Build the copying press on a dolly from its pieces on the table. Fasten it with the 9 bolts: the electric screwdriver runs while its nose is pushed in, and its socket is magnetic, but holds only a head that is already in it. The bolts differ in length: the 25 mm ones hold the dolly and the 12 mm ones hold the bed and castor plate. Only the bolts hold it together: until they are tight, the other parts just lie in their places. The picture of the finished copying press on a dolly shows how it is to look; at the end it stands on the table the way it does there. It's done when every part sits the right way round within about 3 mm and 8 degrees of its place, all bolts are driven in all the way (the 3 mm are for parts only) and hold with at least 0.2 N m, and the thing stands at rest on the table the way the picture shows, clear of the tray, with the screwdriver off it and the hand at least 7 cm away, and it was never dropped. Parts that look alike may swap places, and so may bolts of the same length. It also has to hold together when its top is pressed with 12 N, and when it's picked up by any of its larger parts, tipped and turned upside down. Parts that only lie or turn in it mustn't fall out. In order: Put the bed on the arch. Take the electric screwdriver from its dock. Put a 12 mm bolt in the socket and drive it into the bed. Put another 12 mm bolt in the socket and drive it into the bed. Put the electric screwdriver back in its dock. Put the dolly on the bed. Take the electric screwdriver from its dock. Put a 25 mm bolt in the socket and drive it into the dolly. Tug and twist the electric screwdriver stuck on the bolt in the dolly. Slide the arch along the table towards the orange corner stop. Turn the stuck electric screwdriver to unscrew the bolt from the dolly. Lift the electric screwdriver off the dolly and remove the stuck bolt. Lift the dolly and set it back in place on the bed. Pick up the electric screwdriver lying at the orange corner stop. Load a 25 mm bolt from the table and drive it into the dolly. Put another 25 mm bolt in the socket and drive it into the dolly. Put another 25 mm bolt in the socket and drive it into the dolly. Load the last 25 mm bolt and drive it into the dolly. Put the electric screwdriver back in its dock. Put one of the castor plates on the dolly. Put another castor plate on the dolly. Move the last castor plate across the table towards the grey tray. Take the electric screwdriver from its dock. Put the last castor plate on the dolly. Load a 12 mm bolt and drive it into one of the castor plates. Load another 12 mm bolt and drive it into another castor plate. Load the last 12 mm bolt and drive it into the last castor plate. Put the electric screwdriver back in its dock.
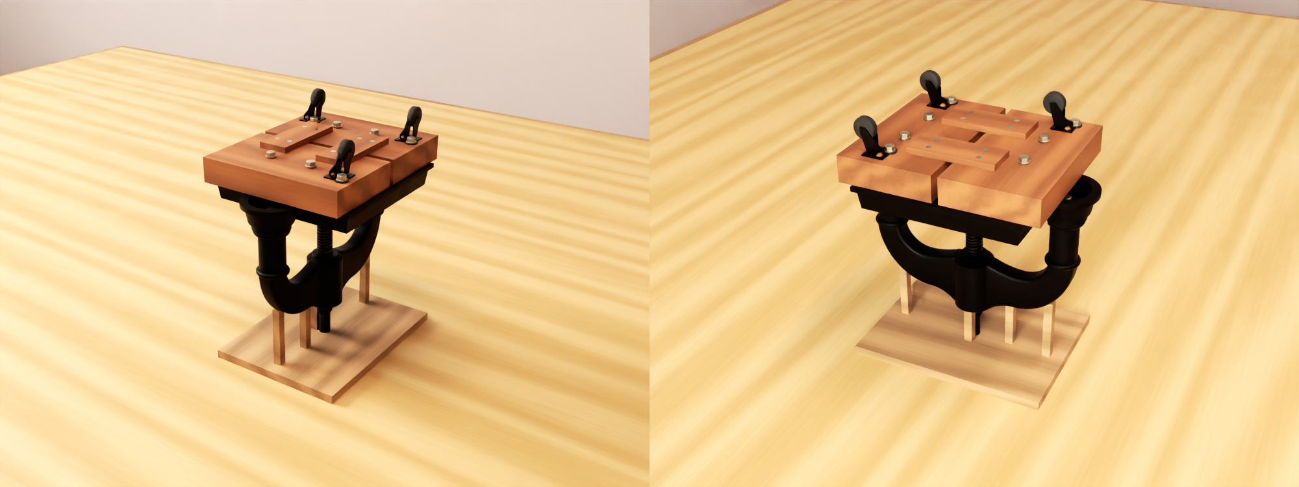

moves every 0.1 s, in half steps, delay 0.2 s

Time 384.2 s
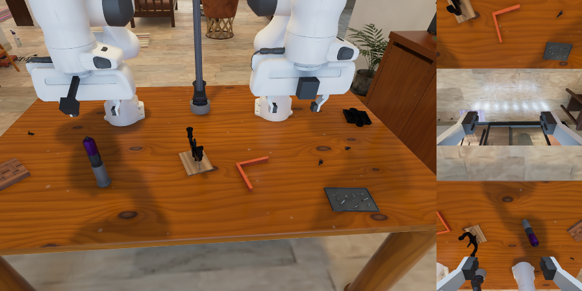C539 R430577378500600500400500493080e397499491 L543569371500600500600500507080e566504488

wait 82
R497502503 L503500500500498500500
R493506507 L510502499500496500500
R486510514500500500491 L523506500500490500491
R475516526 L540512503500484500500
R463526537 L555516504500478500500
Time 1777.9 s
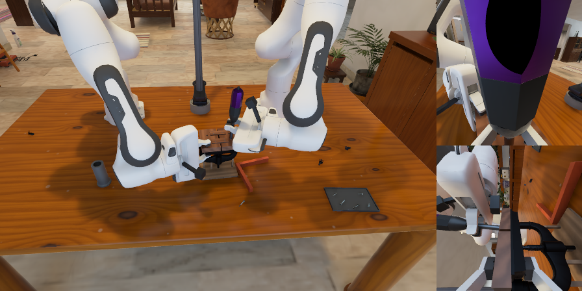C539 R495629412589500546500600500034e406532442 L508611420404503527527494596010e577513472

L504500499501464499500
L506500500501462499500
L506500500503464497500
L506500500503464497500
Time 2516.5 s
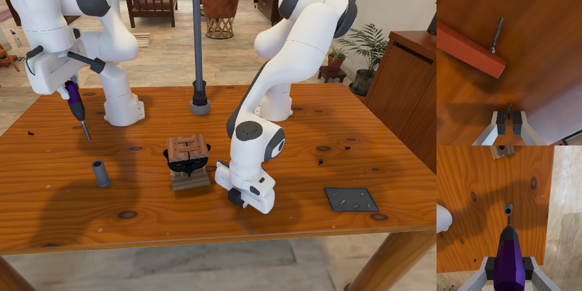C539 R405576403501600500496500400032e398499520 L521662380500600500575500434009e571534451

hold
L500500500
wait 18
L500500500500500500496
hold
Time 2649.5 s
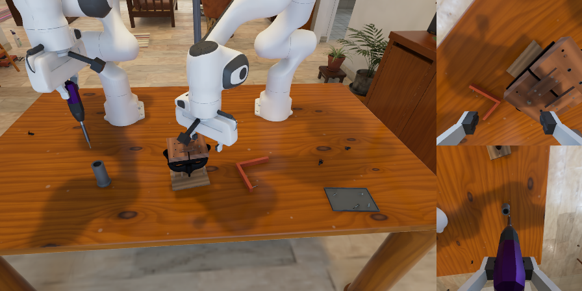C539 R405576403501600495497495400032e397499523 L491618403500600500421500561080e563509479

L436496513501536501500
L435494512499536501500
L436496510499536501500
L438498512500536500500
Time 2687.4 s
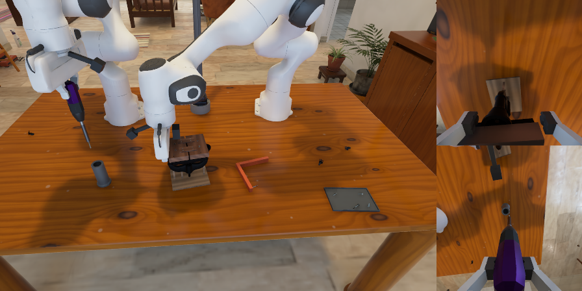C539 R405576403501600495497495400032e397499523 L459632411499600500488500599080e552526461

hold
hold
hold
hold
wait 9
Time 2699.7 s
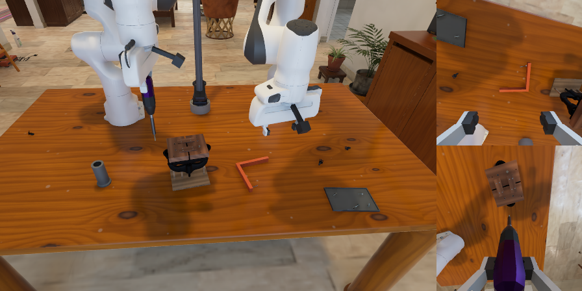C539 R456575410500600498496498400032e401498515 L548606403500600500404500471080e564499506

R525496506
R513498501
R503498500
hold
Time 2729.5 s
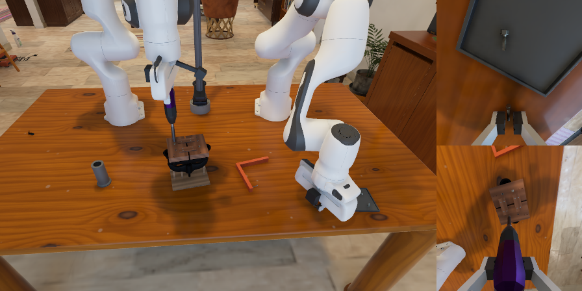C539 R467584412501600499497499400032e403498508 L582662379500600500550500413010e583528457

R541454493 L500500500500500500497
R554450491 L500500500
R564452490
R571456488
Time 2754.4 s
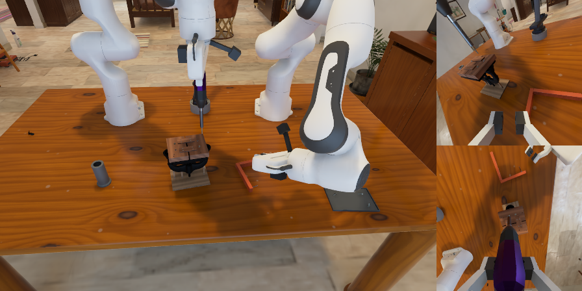C539 R488573416501600499497499400032e406499501 L533626397430535562571540558015e584531454

R496518504 L516520498466512497500
R500512503 L516518496466512497500
R501510501 L514520497466514497500
R501510499 L514522497466516495500
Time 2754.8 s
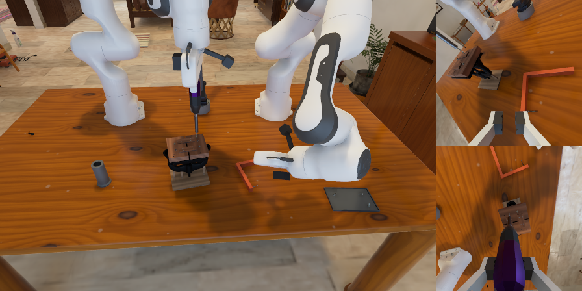C539 R485578417501600499496499400032e405499503 L537630397436552557576552539015e583527458

R501508499 L513520499466518495500
R500506500 L513520499469518495500
L514520500469518495500
R500502500 L514520500469520495500
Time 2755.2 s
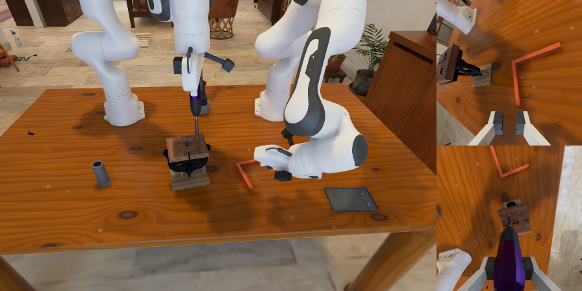C539 R485581417501600499497499400032e405499502 L540635396444566550581557515015e581523461

L513520501470520493500
L513522501472520492500
L513522501472522492500
L514520500472522492500
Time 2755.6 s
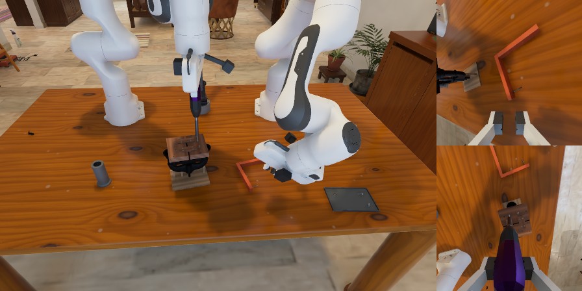C539 R485582417501600499497499400032e405499502 L543639396454579541583554490015e579520464

L513520501473522490500
L513520501474524489500
L510522501476526490500
L509524503476526490500
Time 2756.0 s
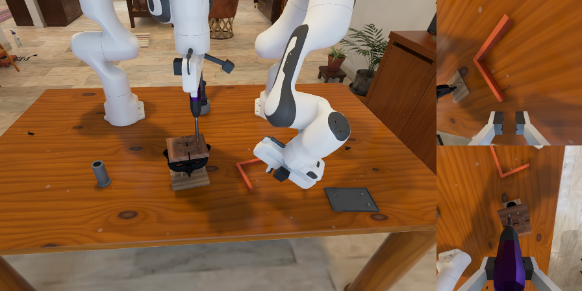C539 R485582417501600499497499400032e405499502 L546644396465589531582545465015e577517466

L507524504476524487500
L509522503477524486500
L506522503479526487500
L503522503480528486500
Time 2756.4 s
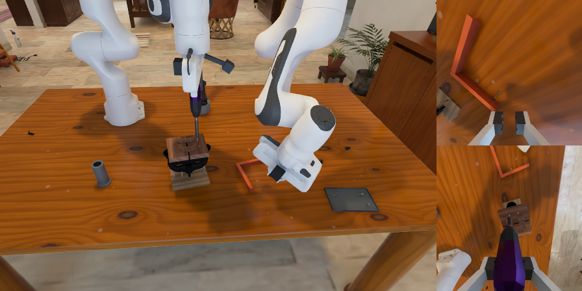C539 R485582417501600499497499400032e405499502 L548649397478595520576530442015e575516468

L497520506482526485500
L494518506482526485500
L489516506483524486500
L483516506486520489500
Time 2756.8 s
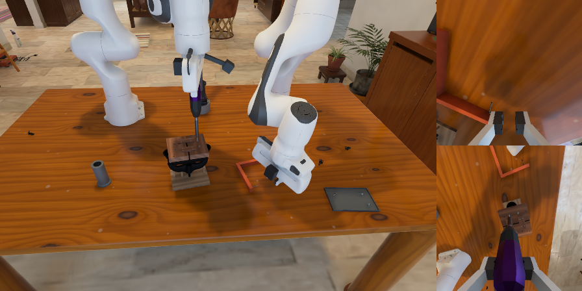C539 R485582417501600499497499400032e405499502 L548653397492599507563511423015e571516467

L479514504491514492500
L477512506494508494500
L477508506497504497500
L482508504
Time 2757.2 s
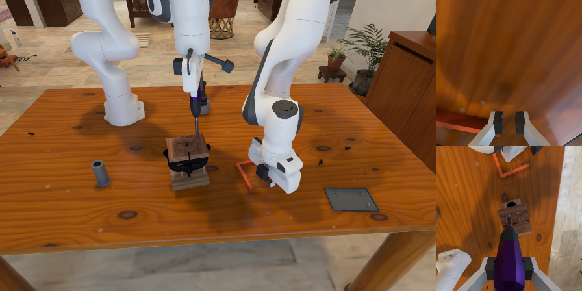C539 R485582417501600499497499400032e405499502 L544656398499600501554501416015e567517467

L487506501
L490504501
hold
hold
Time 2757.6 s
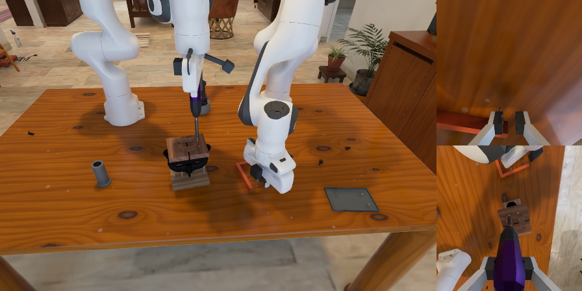C539 R485582417501600499497499400032e405499502 L541658399500600500553500415015e564518466

hold
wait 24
R501500501 L499500501
R503504500 L496500501
R501510501 L493502501
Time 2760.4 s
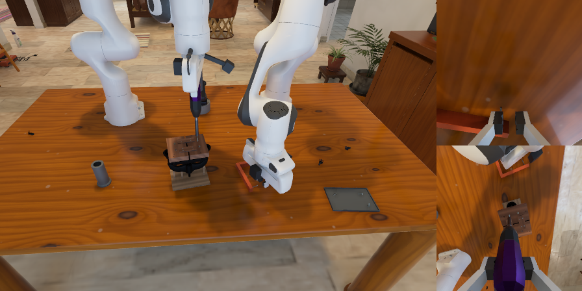C539 R485582417501600499497499400032e405499502 L540658399500600500553500415015e564518466

R500514500 L490504501
R501512501 L487508501
R500510500 L486508503
R500506500 L489508503
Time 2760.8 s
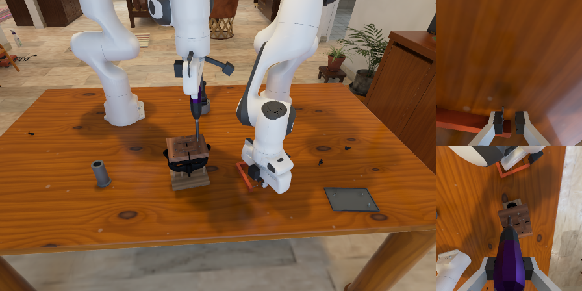C539 R485584417501600499497499400032e406499501 L539658400500600500553500415015e564518466

L492508503
R500502500 L494508503
R503502500 L496508501
L499506499
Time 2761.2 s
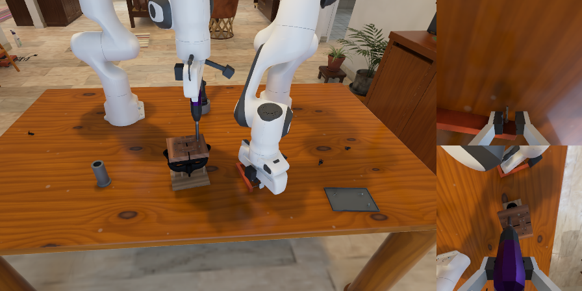C539 R485585417500600499497499400032e406499500 L536660400500600500553500415015e562519465

R500502503 L500506500
L501504501
R499502501 L501504501
R499502499 L500504500
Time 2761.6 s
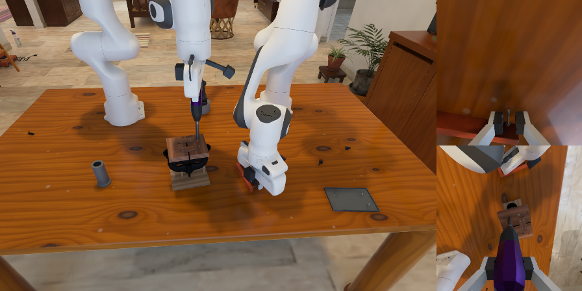C539 R486585417500600499497499400032e406499501 L536661400500600500553500415015e562520464

L500504500
R500502497 L500504500
hold
R501502499 L500502500
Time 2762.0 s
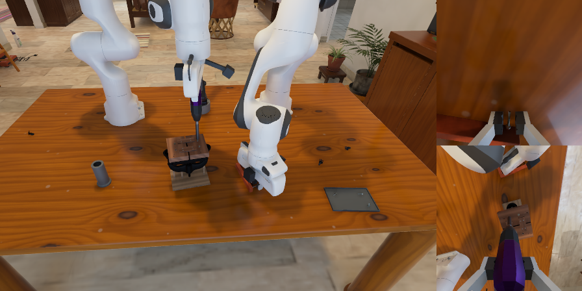C539 R485585417501600499497499400032e406499501 L536662401500600500553500415015e561521463

R500502500
R500504500
R499506499
R499506499
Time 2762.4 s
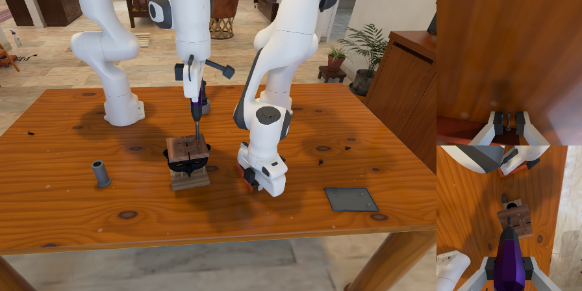C539 R486585417500600500497500400032e406499500 L536663400500600500553500415015e561521463

R500508500
R500510500
hold
hold
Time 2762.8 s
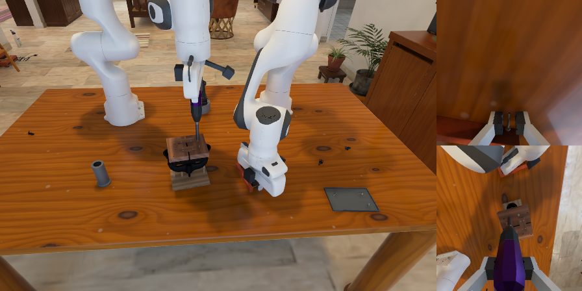C539 R485586417500600500497500400032e406499500 L536663400500600500553500415015e561521463

R500508500
hold
hold
R500508500
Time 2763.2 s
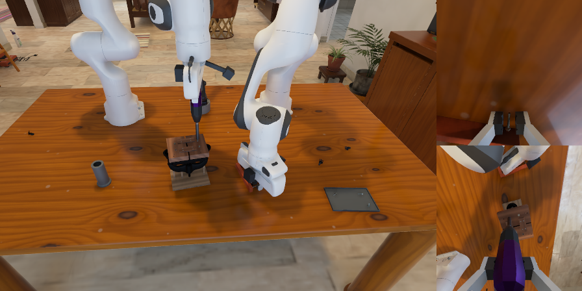C539 R486586417500600500497500400032e406499500 L536663400500600500553500415015e561521463

hold
hold
hold
R500510500
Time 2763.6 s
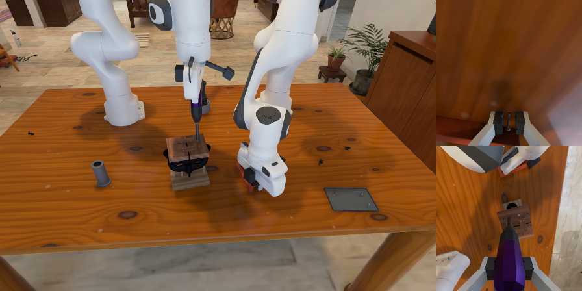C539 R486586417500600500497500400032e406499499 L536663400500600500553500415015e561521463

hold
hold
hold
R500512500
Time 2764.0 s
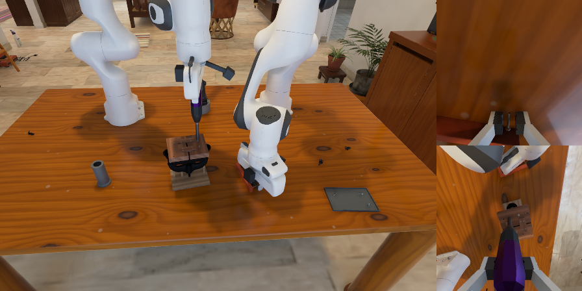C539 R486586417500600500497500400032e406499499 L536663400500600500553500415015e561521463

hold
hold
hold
R499512501
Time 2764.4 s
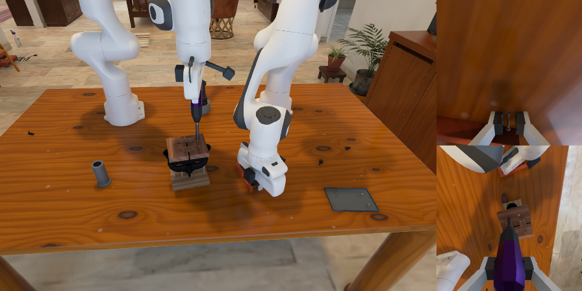C539 R486586417500600500497500400032e406499499 L536663400500600500553500415015e561521463

hold
hold
hold
hold
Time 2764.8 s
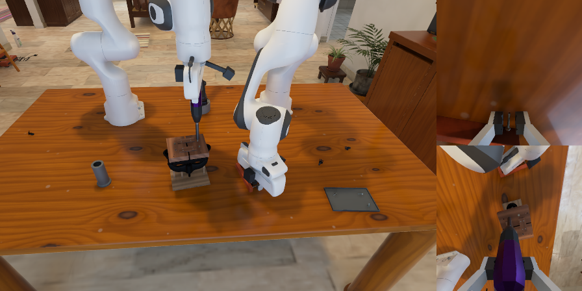C539 R486586417500600499497499400032e406499500 L536663400500600500553500415015e561521463

hold
hold
hold
hold
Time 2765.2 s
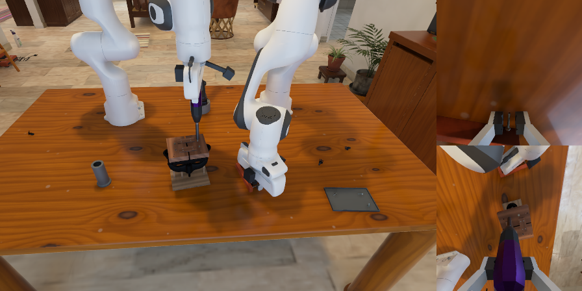C539 R486586417500600500497500400032e406499500 L536663400500600500553500415015e561521463

hold
hold
hold
hold
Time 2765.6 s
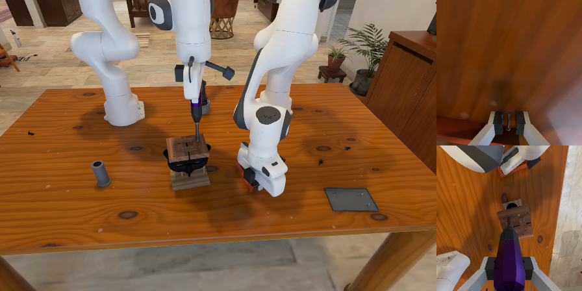C539 R486586417500600500497500400032e406499500 L536663400500600500553500415015e561521463

hold
hold
hold
hold
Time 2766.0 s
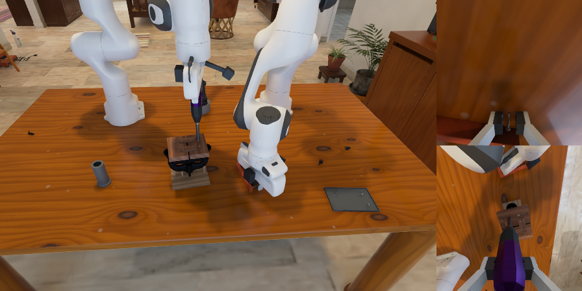C539 R486587417501600499497499400032e406499500 L536663400500600500553500415015e561521463

hold
hold
hold
hold
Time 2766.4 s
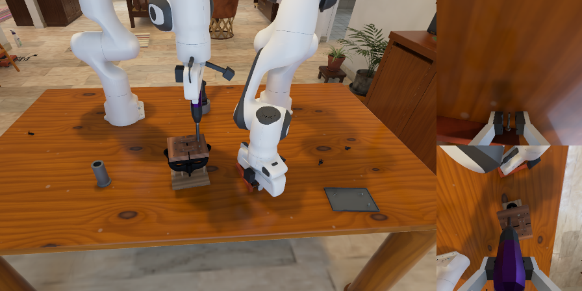C539 R486587417501600500497500400032e406499499 L536663400500600500553500415015e561521463

hold
hold
hold
hold
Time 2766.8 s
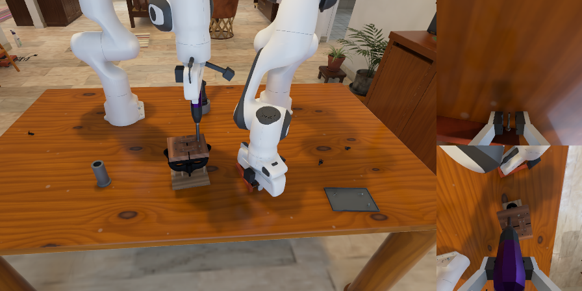C539 R486587417501600500497500400032e406499499 L536663400500600500553500415015e561521463

hold
hold
hold
hold
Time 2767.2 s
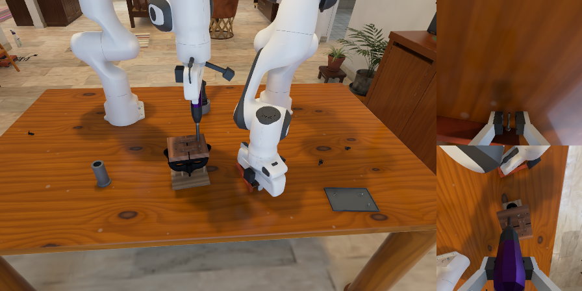C539 R486587417501600500497500400032e406499499 L536663400500600500553500415015e561521463

hold
hold
hold
hold
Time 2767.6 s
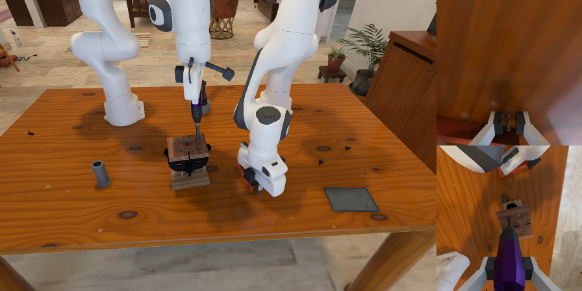C539 R486587417501600500497500400032e406499499 L536663400500600500553500415015e561521463

hold
hold
hold
hold
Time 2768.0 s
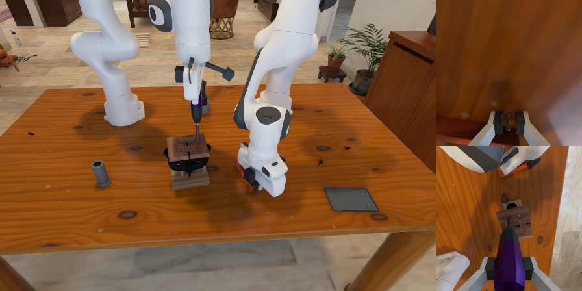C539 R486587417501600500497500400032e406499499 L536663400500600500553500415015e561521463

hold
hold
hold
hold
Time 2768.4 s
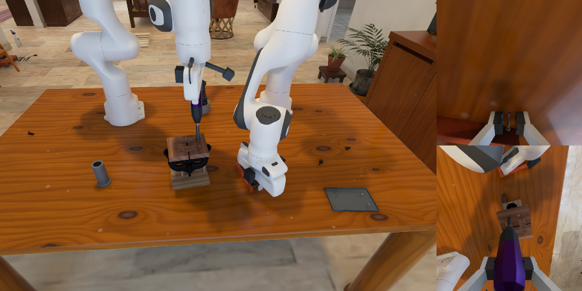C539 R486587417501600500497500400032e406499499 L536663400500600500553500415015e561521463

hold
hold
hold
hold
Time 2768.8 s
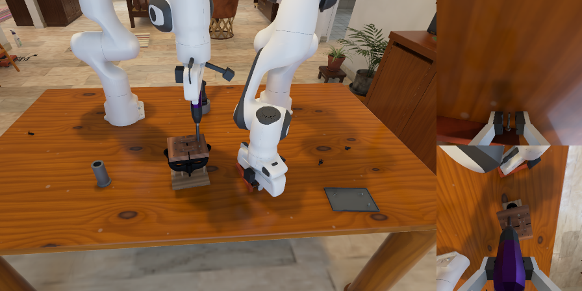C539 R486587417501600499497500400032e406499499 L536663400500600500553500415015e561521463

hold
hold
hold
hold
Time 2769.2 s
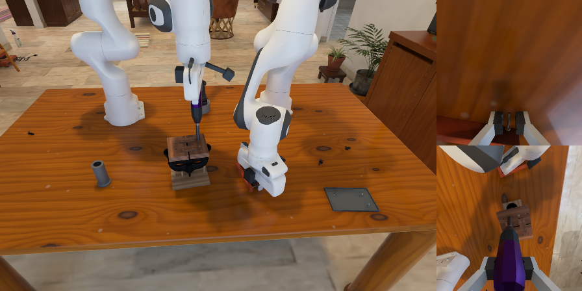C539 R486587417501600499497500400032e406499499 L536663400500600500553500415015e561521463

hold
hold
hold
hold
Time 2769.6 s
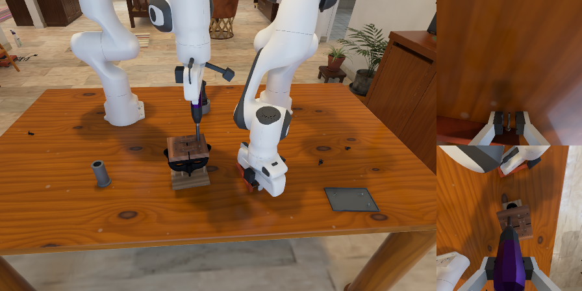C539 R486587417501600499497500400032e406499499 L536663400500600500553500415015e561521463

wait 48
L500500500500500500493
hold
hold
R500506500
L500500500500500500497
hold
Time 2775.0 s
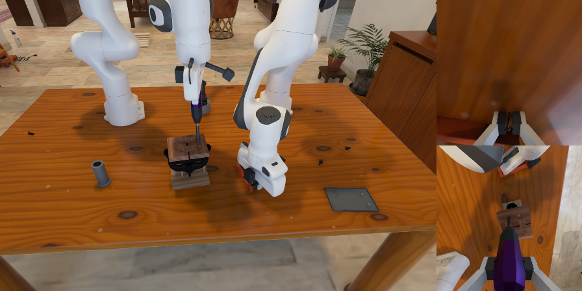C539 R486587417501600499497500400032e406499499 L536663400500600500553500415006e561521463

L500500500500500500497
hold
R499506499
hold
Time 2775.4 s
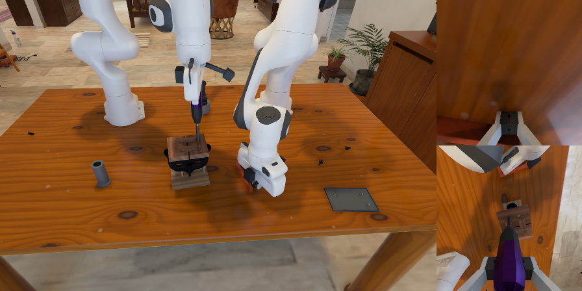C539 R486587417500600500497500400032e406499499 L536662400500600500553500415001e561521463

hold
R499506501
hold
R500506500
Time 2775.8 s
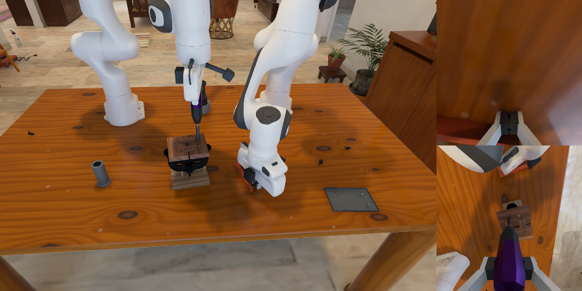C539 R486588417501600500497500400032e406499499 L536662400500600500553500415001e561521463

hold
R499508499
hold
hold
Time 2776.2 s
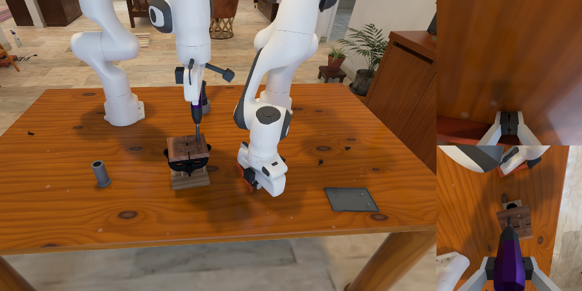C539 R486588417500600500497500400032e406499499 L536662400500600500553500415001e561521463

hold
hold
R499508501
hold
